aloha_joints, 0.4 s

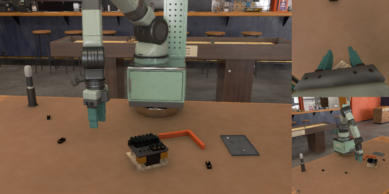R joints 38 45 21 118 -38 24 -67, 392 -182 107, 1 0 -100, -98 19 0, 50. Camera 1282 79 502, -94 -10 -32, -10 99 0
[0.668, 0.785, 0.365, 2.051, -0.655, 0.417, -1.174, 0.53]

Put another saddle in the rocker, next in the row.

[0.890, 0.839, 0.370, 1.946, -0.632, 0.474, -1.319, 0.53]
